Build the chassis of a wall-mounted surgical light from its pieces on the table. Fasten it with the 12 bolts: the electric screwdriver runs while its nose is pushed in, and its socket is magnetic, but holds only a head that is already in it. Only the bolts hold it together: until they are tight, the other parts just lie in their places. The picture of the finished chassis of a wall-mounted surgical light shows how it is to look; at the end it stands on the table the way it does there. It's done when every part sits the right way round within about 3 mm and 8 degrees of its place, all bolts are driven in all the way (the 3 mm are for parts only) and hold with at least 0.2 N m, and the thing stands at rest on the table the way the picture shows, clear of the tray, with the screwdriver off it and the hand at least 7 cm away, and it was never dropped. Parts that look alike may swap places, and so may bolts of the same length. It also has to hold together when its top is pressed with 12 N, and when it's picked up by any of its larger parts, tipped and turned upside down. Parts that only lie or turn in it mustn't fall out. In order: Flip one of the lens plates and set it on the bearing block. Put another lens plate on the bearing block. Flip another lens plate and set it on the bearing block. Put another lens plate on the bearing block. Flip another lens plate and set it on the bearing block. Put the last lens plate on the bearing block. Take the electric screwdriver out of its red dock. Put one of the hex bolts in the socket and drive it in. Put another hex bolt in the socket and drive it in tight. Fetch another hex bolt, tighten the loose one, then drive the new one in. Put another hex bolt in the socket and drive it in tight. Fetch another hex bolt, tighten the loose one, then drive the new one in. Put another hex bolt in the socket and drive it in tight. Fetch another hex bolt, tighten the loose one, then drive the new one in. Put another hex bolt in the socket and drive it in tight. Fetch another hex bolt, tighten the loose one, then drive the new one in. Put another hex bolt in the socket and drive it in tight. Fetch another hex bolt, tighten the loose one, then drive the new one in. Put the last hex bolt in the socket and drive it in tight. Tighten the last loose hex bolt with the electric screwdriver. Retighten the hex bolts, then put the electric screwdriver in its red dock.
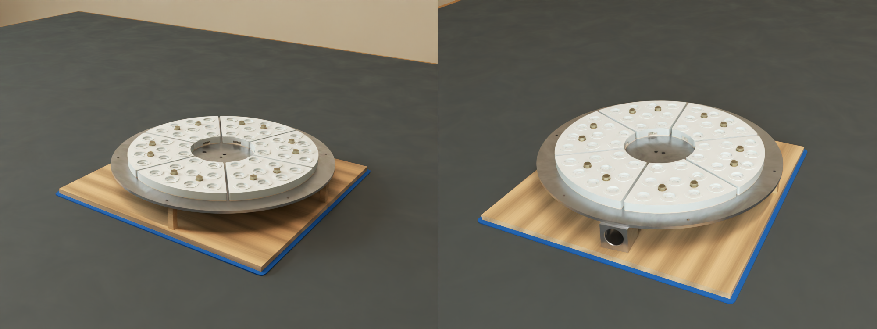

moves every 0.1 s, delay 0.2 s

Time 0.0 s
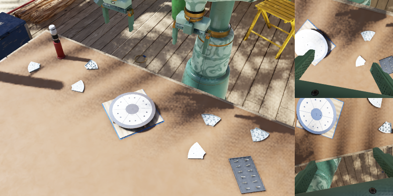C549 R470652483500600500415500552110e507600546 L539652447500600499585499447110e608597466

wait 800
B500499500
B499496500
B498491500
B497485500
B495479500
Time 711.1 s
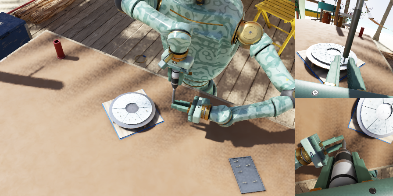C549 R527681430501600500414501551033e480625486 L526714430408508539539501592016e647696422

R501499501 L502500500500500500495
L504499499500500500497
L508499497
R499499501 L514498494501500499506e510490502
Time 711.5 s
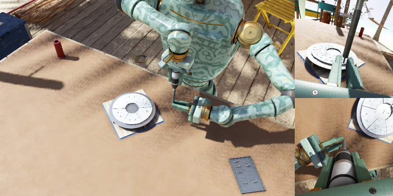C549 R527681430501600499414501551033e480625486 L527714430408508539539501592006e647696422

R497500501 L519499492503500497500
R494501501 L519500489505498495500
R486504501 L516501489508497492500
R474508500 L512502488511497489500
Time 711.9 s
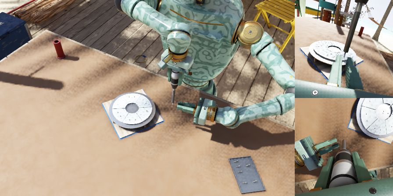C549 R527682430501600500414500551033e480625486 L533714427408509539539497592009e651692422

R463511500 L510503488513497488500
R455515500 L509503488514496487500
R452517499 L509503488514496487500
R457518500 L509503487513496487500
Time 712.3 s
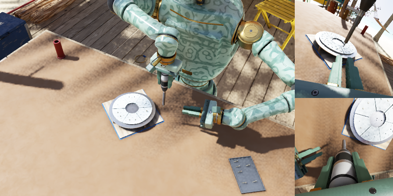C549 R514686430501600500414501551033e472627488 L538715422409518536532477592009e655686423

R465517500 L510504487513496486500
R477515500 L510504488513496486500
R486513500 L510504489514496487500
R494510500 L510503488513495487500
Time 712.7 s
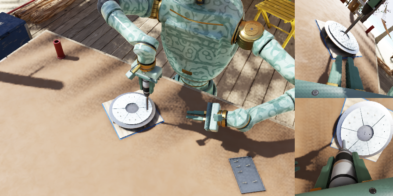C549 R497694430501600500414501551033e461634493 L541717416411529535519454587009e656680422

R499508501 L510503488513494487500
R501504501 L510503487512493487500
R501502501 L510504488512492488500
L509503488512491488500
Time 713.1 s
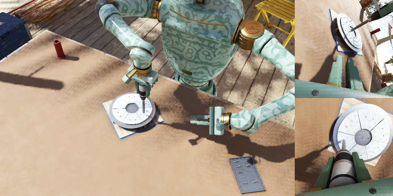C549 R495699430500600500414500551033e458637493 L545719410415539535502436577009e656676421

R501500501 L509503488512491487500e499488497
L509503487511491487500
L510503487511492487500
L510503488512492487500
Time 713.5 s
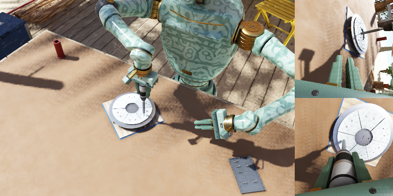C549 R495700430501600500414500551033e458638493 L549721405419549532481425564009e656672420

L510503488512491488500
L509503488511490488500
L510503488510490488500
L510503488510489488500
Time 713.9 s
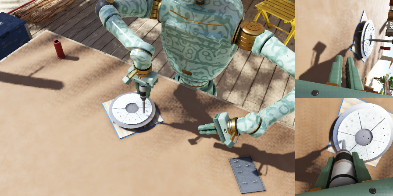C549 R495700430501600500414500551033e458638493 L553723399424558531459421547009e655669419

L510503487510488488500
L510503487509488488500
L510503488508488488500
L510503488508487489500
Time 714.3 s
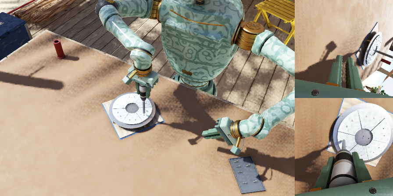C549 R495700430501600500414500551033e458638493 L557724393430566528439425527009e653667418

L510503488509487489500
L511502488509487489500
L511503488508487488500
L511502488508487488500e492490496
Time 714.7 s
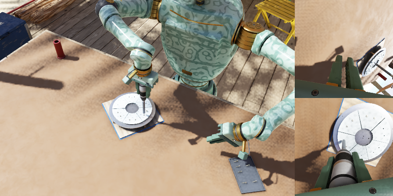C549 R495700430501600500414500551033e458638493 L562726388437574525425434505009e652664417

L510503488508486489500
L510502487507486490500
L511503488506486490500
L511502487505485489500
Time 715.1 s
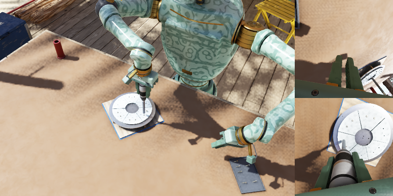C549 R495699430501600500414501551033e458638493 L566727383445581522416448482009e649661416

L510503488505484490500
L510502487505484490500
L511503487505484490500
L510502487504484490500
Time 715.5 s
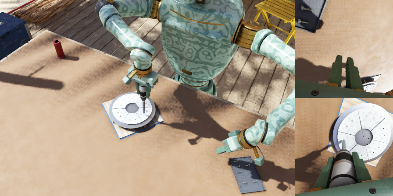C549 R495700430501600500414500551033e458638493 L571729377453587517416463460009e647659415

L510502488504484490500
L511502488504484490500
L511502487504484491500
L511502488503484491500
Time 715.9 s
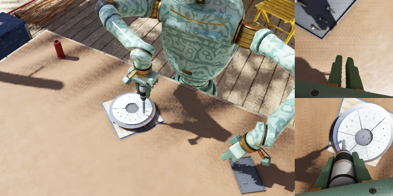C549 R495700430501600500414500551033e458638493 L575730372463592513424478439009e644657414

L511502488503483491500
L511502488502483491500
L511502487501483492500
L511502487500482492500
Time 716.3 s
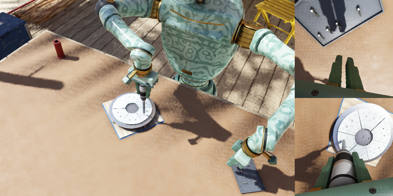C549 R495700430501600500414500551033e458638493 L580731366473596510439491421009e640656412

L511502487499482492500e495504498
L511502487499483492500
L512502488500482492500
L511503488500482492500
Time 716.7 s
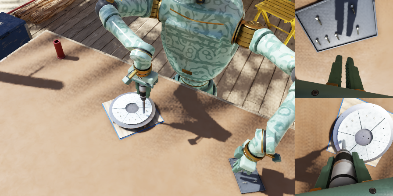C549 R495699430501600500414501551033e458638493 L584732361482598504461497408009e638655411

L510502488499483492500
L510503489499484492500
L509504490499486493500
L506508492500489495500e492508496
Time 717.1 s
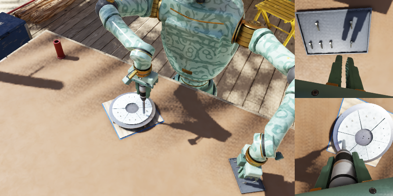C549 R495700430501600500414500551033e458638493 L589733355493600500485499401009e633656410

Re500499500 L504509495500493497500
L502508498
L501503500
L501502502
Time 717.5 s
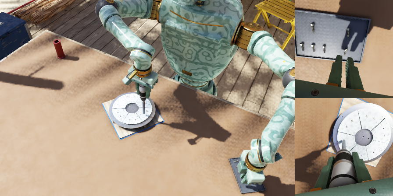C549 R495700430501600500414501551033e458638493 L591737352499600500499500400009e630659408

L500501500
hold
hold
hold
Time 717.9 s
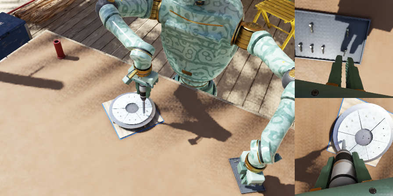C549 R495700430501600500414500551033e458637493 L591738352499600500499500400009e629659408

L500499501500499500500
hold
hold
hold
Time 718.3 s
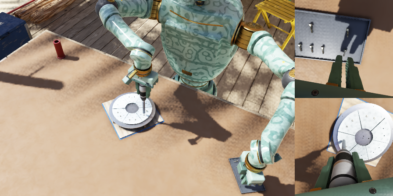C549 R495700430501600500414500551033e458637493 L591738352499600500500500400009e629659408

hold
hold
hold
hold
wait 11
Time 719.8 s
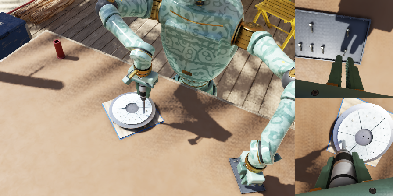C549 R495700430501600500414500551033e458637493 L591738352499600500500500400009e629659408

hold
hold
hold
hold
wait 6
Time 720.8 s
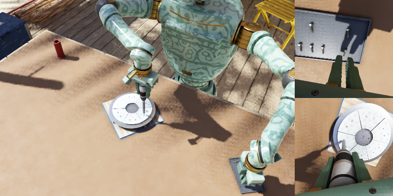C549 R495700430501600500414500551033e458637493 L591738352499600500500500400009e629659408

hold
hold
hold
hold
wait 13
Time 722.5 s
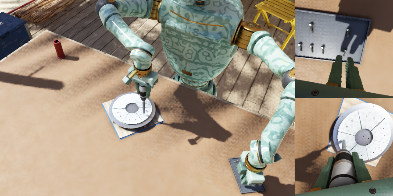C549 R495700430501600500414500551033e458637493 L591738352499600500500500400009e629659408

hold
hold
hold
hold
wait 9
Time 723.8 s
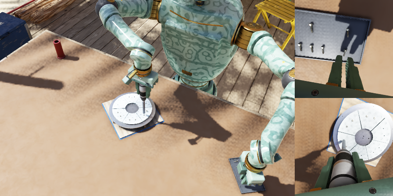C549 R495700430501600500414500551033e458637493 L591738352499600500500500400009e629659408

hold
hold
hold
hold
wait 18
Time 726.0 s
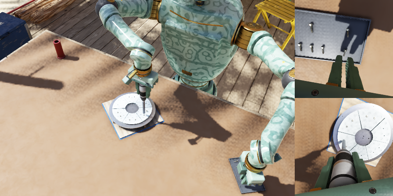C549 R495700430501600500414500551033e458637493 L591738352499600500500500400009e629659408

hold
hold
hold
hold
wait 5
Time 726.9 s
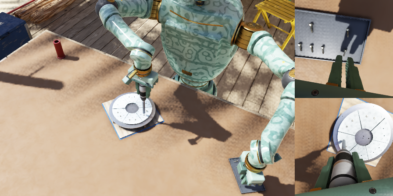C549 R495700430501600500414500551033e458637493 L591738352499600500500500400009e629659408

hold
hold
hold
hold
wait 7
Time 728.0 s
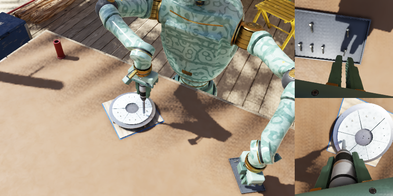C549 R495700430501600500414500551033e458637493 L591738352499600500500500400009e629659408

hold
hold
hold
hold
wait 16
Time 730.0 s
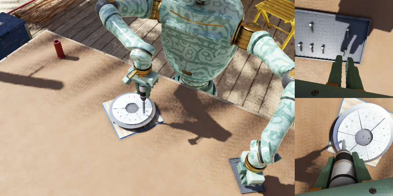C549 R495700430501600500414500551033e458637493 L591738352499600500500500400009e629659408

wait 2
R500500501 L501500501
R500503501 L501503501
R500504501 L501506501500499500500
L501508500500498500500
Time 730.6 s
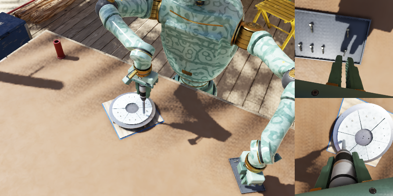C549 R495700430500600500414500551033e458637493 L591738352499600500500500400009e629659408

L501509500499498500500
L500508500
L500506500500499500500
L500504500
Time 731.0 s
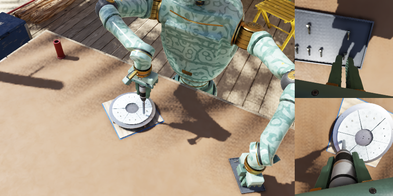C549 R495700430500600500414500551033e458638493 L592742352499600499502499400009e629661408

hold
hold
L500500501500500500497
hold
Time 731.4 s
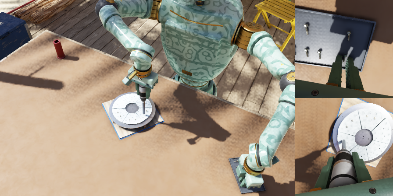C549 R495701430500600500414500551033e458638493 L591743352499600499503500400009e628662408

L500500501500500500497
hold
hold
L501500501500500500509
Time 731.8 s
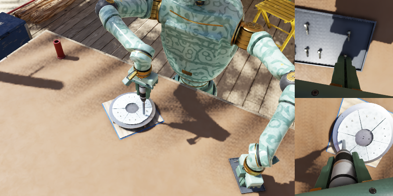C549 R495701430501600500414500551033e458638493 L591743352499600499503499400001e629662408

hold
hold
hold
hold
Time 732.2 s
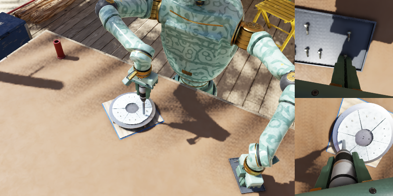C549 R495701430501600500414501551033e458638493 L591743352499600499503499400002e629662408

L500500500500500500509
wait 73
R501502500
R502504500
R501503500
hold
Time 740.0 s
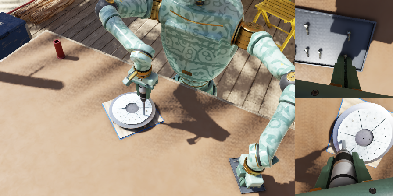C549 R495702430501600500414501551033e458638493 L591743352499600500503500400002e629662408

R500500501
hold
hold
hold
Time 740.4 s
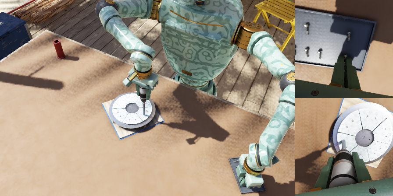C549 R496702430500600500414501551033e458639492 L591743352499600500503500400002e629662408

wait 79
R500501500 L500499500
R500503501 L500495500
R499505501 L500490501500501500500
R499506501 L499486502500503501500
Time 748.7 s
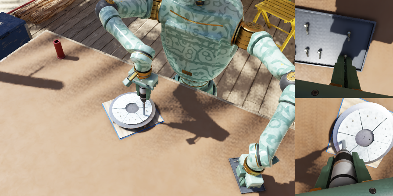C549 R496702430500600500414500551033e458639493 L591743352499600499503500400002e629662408

R499506501 L496485504500506502500
R500506500 L494486507500509504500
L492489510500513506500
L490493512500516507500
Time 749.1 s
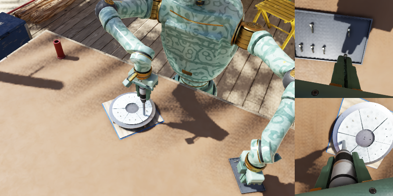C549 R495703430501600499414501551033e458640493 L590738353497600499497499400002e630660408

L489496513501517507500
L488497513501518508500
L489497513501518508500
L490497513500518508500
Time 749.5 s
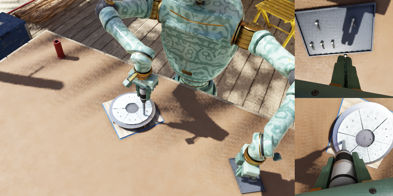C549 R496703430501600500414501551033e458640492 L586735358487599502474498403002e635658410

L490497513500518508500
L489497514500517508500
R500505501 L489497514500517508500
L489496513499517508500
